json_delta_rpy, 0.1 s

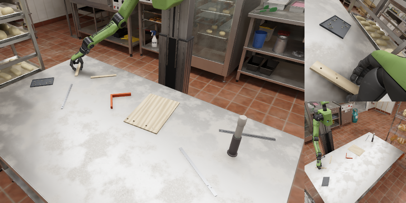R 516 -480 19, 5 0 -100, 69 -73 3, 30, tips 15 24 124, 24 69 125, 7 69 125, -10 40 66. Base. Camera 1423 901 845, -65 -48 -59, -60 80 0

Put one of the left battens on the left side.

{}
